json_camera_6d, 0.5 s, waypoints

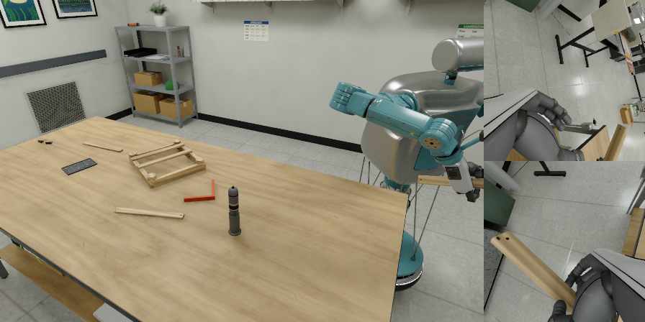R 683 65 845, 88 16 45, -15 99 -7, 13, tips 17 28 106, 17 67 107, 7 45 63. L 868 11 861, -93 23 -29, -30 -93 22, 40, tips 15 -19 124, 24 -75 125, 7 -75 125. Base. Camera 761, -2 -87 -49
{"right": {"position": [0.683, 0.065, 0.845], "rotation": [0.453, 0.001, -0.891, -0.146, 0.987, -0.073], "gripper": 0.013, "thumb": [0.017, 0.028, 0.106], "index": [0.017, 0.067, 0.107], "middle": [0.007, 0.045, 0.063]}, "left": {"position": [0.868, 0.011, 0.861], "rotation": [0.222, -0.296, -0.929, -0.300, -0.927, 0.223], "gripper": 0.040, "thumb": [0.015, -0.019, 0.124], "index": [0.024, -0.075, 0.125], "middle": [0.007, -0.075, 0.125]}, "base": [0.000, 0.000, 0.000]}

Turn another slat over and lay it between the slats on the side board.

{"right": {"position": [0.798, 0.027, 0.835], "rotation": [0.309, -0.217, -0.926, 0.145, 0.973, -0.180], "gripper": 0.000, "thumb": [0.018, 0.034, 0.104], "index": [0.018, 0.059, 0.104], "middle": [0.007, 0.045, 0.063]}, "left": {"position": [0.868, 0.011, 0.861], "rotation": [0.222, -0.296, -0.929, -0.300, -0.927, 0.223], "gripper": 0.041, "thumb": [0.015, -0.019, 0.124], "index": [0.024, -0.075, 0.125], "middle": [0.007, -0.075, 0.125]}, "base": [0.000, 0.000, 0.000]}
